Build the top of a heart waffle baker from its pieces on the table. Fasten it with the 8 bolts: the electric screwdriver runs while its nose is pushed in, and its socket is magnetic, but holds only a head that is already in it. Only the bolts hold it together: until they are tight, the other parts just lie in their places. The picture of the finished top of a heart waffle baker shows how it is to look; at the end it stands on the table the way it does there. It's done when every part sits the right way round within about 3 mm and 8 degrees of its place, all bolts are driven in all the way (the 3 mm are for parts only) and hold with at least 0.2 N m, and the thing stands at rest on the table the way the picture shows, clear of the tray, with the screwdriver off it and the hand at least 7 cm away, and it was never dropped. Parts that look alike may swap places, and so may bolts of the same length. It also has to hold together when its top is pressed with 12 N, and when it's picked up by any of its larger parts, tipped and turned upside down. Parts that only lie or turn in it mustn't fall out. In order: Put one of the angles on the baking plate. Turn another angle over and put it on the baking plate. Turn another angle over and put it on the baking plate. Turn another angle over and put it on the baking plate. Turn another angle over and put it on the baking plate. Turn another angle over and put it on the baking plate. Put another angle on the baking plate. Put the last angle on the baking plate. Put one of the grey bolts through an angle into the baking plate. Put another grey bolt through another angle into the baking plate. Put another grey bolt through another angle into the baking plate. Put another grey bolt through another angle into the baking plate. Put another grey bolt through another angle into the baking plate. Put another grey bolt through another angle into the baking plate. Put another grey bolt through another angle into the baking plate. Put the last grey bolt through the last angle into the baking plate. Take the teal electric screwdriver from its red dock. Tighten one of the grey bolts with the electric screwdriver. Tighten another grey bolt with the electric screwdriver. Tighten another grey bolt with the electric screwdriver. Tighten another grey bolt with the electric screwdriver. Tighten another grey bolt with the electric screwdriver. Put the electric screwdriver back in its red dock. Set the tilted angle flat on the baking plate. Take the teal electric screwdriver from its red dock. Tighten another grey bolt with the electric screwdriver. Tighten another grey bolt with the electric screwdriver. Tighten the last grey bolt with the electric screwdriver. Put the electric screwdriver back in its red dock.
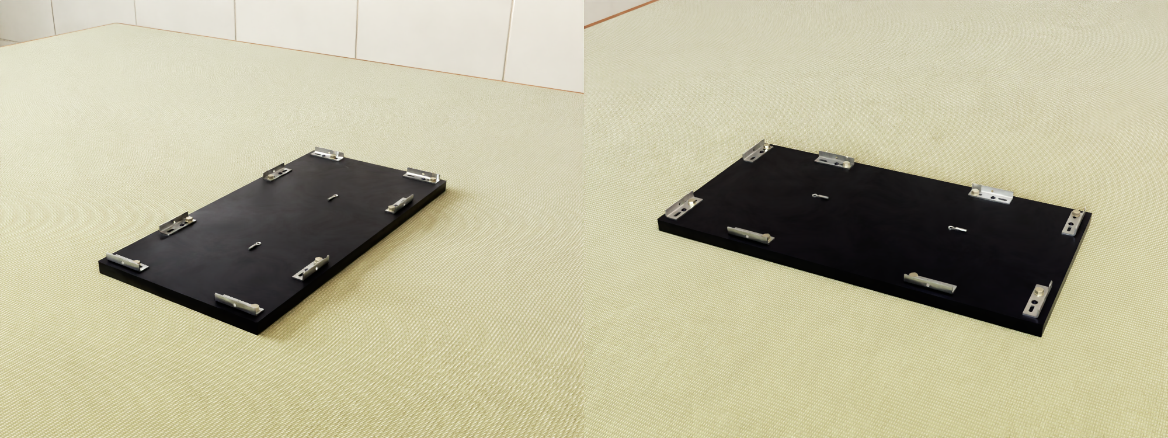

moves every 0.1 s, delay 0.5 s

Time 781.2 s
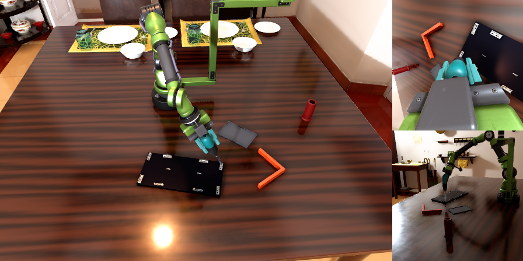C544 R512678416549587488420539455040e462593488

R508483498496501509500
R509488492495502510500
R510493484494503511500
R509496476494504511500
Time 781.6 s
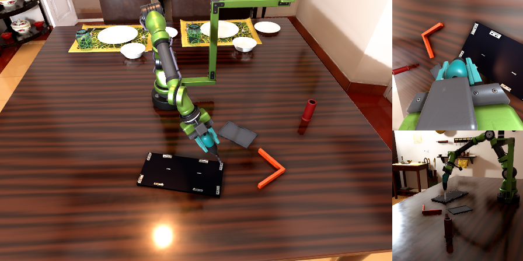C544 R512676416548587488419538455040e463592489

R508497471494504511500
R506498470495504510500
R504498471496504508500
R502498474497504505500
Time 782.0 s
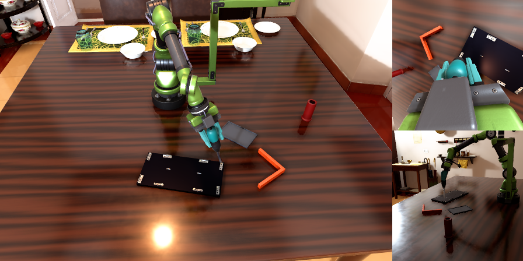C544 R515671416538591483415527454040e468590493

R500499480498503502500
R499499488
R499498495
R499498498
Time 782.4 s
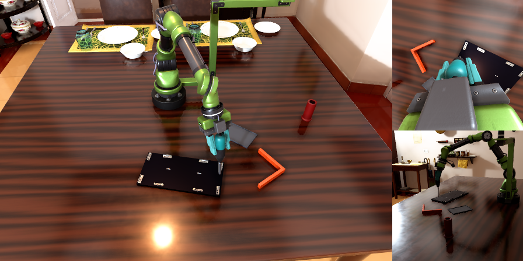C544 R519669405520594473410507458040e476594487

hold
hold
hold
hold
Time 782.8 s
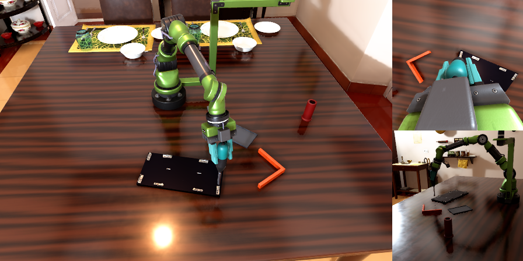C544 R519669394513594469407500463040e480599481

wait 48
R499499501499500500500
R496500502498500498500
R493502504497500494500
R490503505497500492500
R488505506496500491500
R488506508496500490500
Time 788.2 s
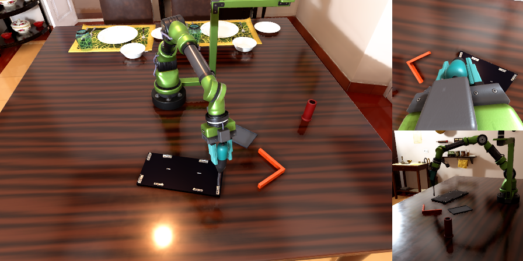C544 R519669394513594469407500462040e480599481

R487506508496500490500
R487506507496500490500
R488507507496500491500
R491505505496500493500
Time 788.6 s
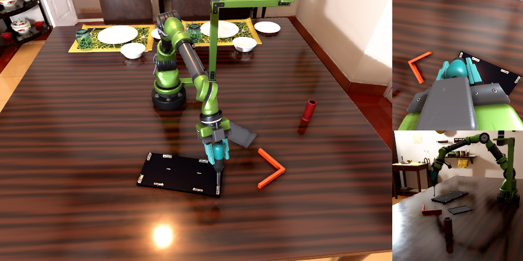C544 R517670395518592466407504462040e475596484

R495503503498500496500
R497501501500500498500
R499500500500500499500
hold
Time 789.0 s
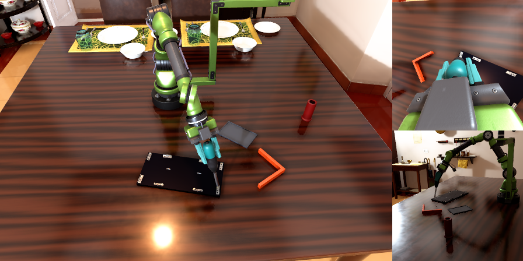C544 R512673398532586460409516462040e466593488

hold
hold
hold
hold
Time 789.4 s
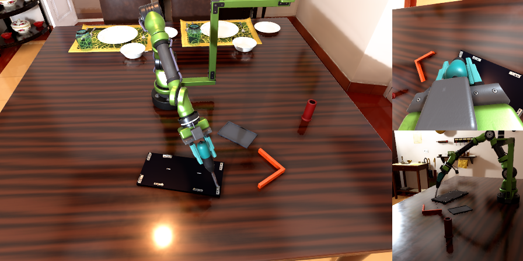C544 R508675400540581456411523461040e461592489

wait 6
R499500500
hold
R500500500
hold
hold
hold
hold
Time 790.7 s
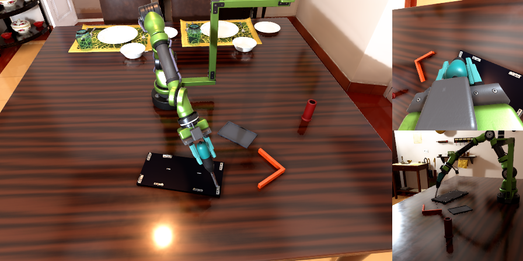C544 R508676400540581456411523461040e461592489

R500500500
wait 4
R501499500
hold
R500500499
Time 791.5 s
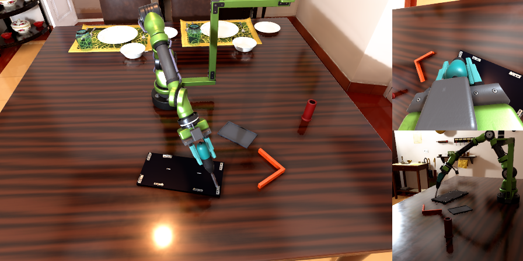C544 R508676400540581456411523461040e461592489

hold
R500500499
R500500499
R500500498
hold
R500500499
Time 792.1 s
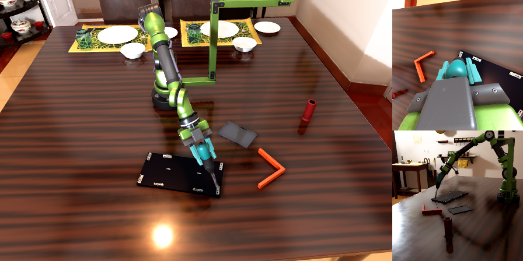C544 R508676400540581456411523461040e461593489

R501500498
hold
R500500499
hold
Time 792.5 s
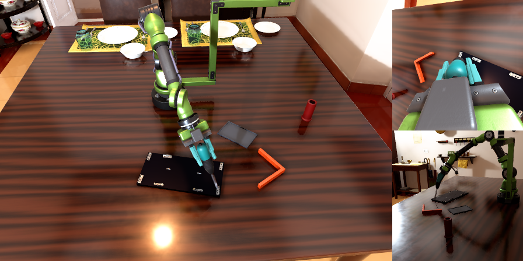C544 R508676399540581456411523461040e461593488

hold
hold
hold
hold
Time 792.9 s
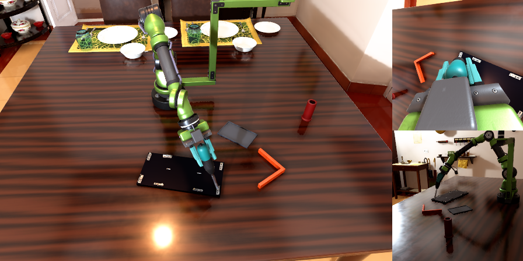C544 R508676398540581457411523461040e461593487

hold
hold
hold
hold
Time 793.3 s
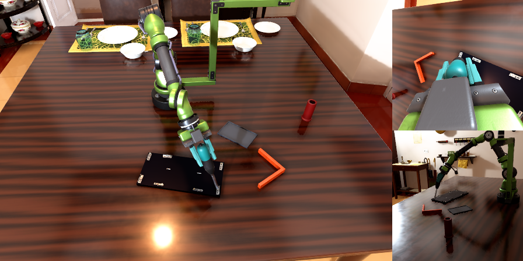C544 R508677398540581457411523461040e461593487

hold
hold
hold
hold
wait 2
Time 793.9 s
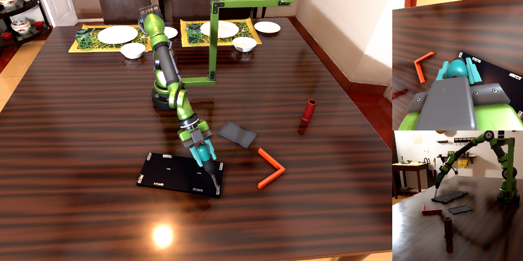C544 R508677398540581457411523461040e461593487

hold
hold
hold
hold
hold
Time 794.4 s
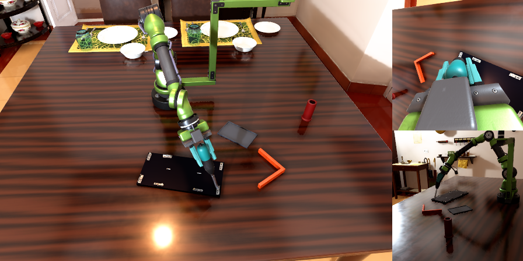C544 R508677398540581457411523461040e461593487

hold
hold
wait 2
R500499498500500500500
R501499495503500501500
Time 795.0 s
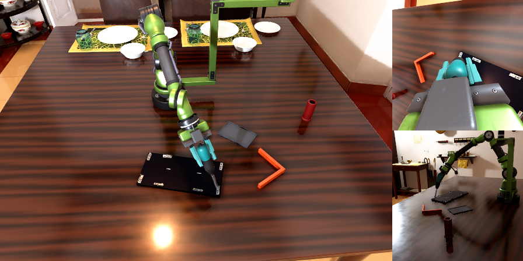C544 R508677398540581457411523461040e461593487

R503499492506499502500
R504499490508499502500
R504501489510499502500
R505502488510499503500
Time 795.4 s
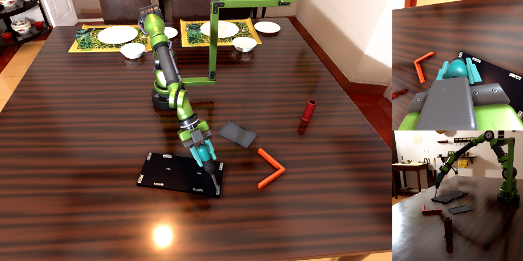C544 R508677398540581457411523461040e461593487

R505502487510499503500
R505503487511498503500
R505504488510498502500
R503504492507499502500
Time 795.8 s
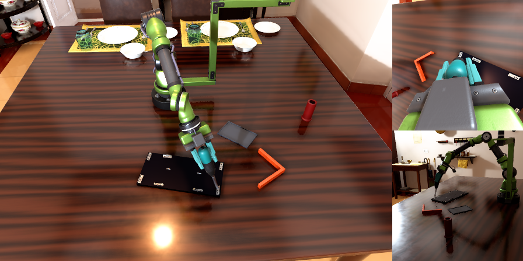C544 R509676395538586465411525462040e464596483

R502503496505500501500
R501502498
R501502499501500500500
R501501500
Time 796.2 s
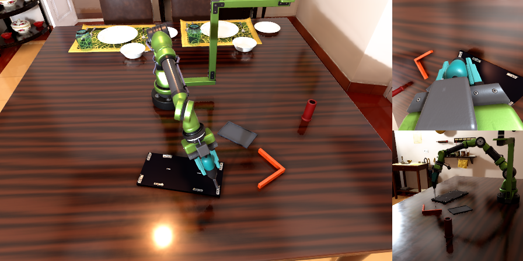C544 R511676390534592482410526464040e469606472

R500500500
hold
hold
hold
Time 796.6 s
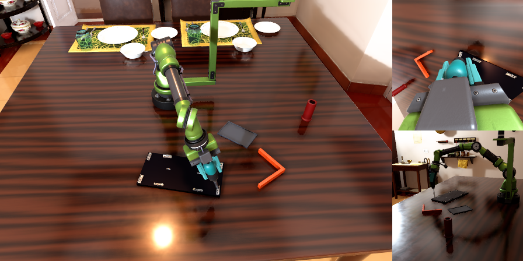C544 R512677387533594489410528466040e471612467

hold
hold
hold
hold
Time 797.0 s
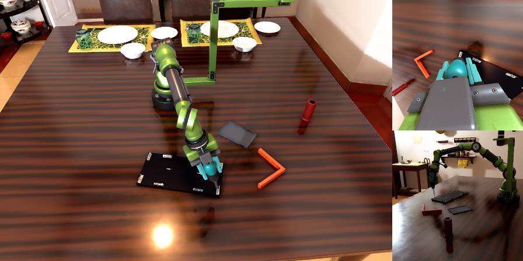C544 R512677387533594490410528466040e471613467

hold
hold
hold
hold
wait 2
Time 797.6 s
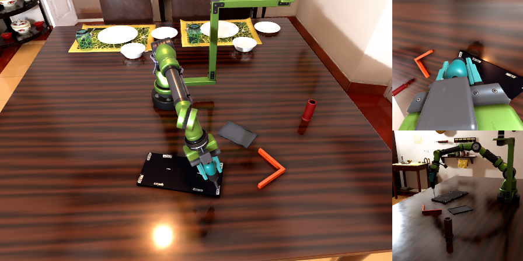C544 R512677387533594490410528466040e471613467

hold
hold
hold
hold
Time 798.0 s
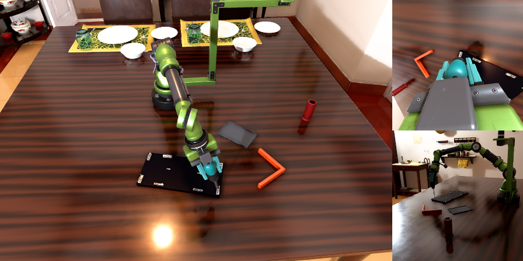C544 R512677387533594490410528466040e471613467

hold
hold
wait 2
R501499501
R502499502499500501500
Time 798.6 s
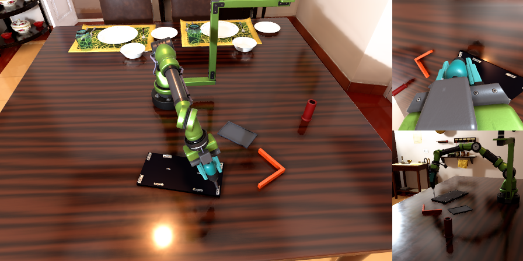C544 R512677387533594490410528466040e471613467

R504498504497500504500
R506497506495500505500
R507498508493500506500
R508498509493500507500
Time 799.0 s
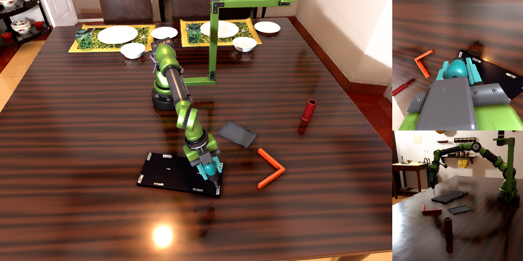C544 R512677387533594490410528466040e471613467

R509499509493500507500
R508500508493500507500
R508500508494499506500
R507500507494499505500
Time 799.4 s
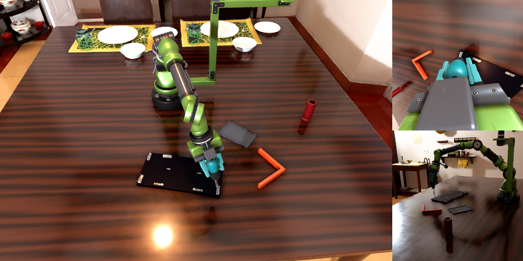C544 R514676389527595484409520465040e473609470

R505500505496500504500
R502499502
hold
R500499500500500500500
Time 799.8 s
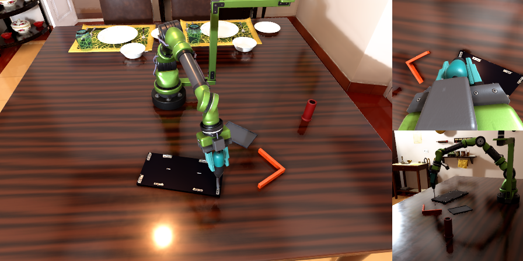C544 R518675393517595473407506463040e478602477

hold
hold
hold
hold
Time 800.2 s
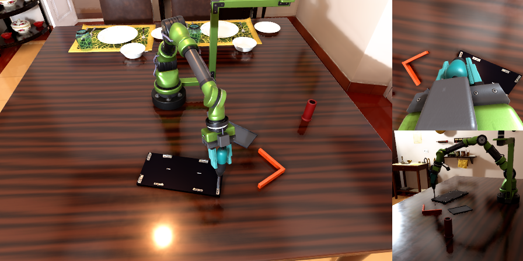C544 R519675395512594469407500463040e480600480

hold
hold
Re505499503
hold
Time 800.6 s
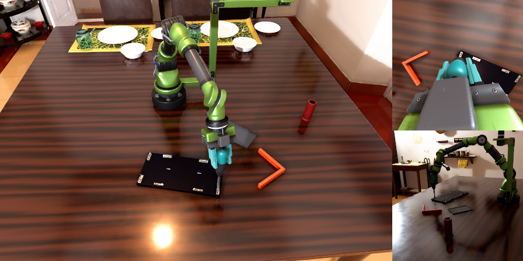C544 R519675395512594469407500463040e480600480

hold
hold
hold
hold
hold
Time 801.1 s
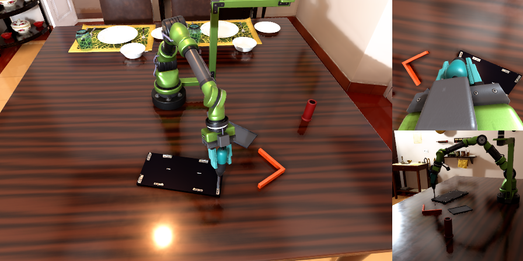C544 R519675395512594469407500463040e481600481

hold
hold
hold
hold
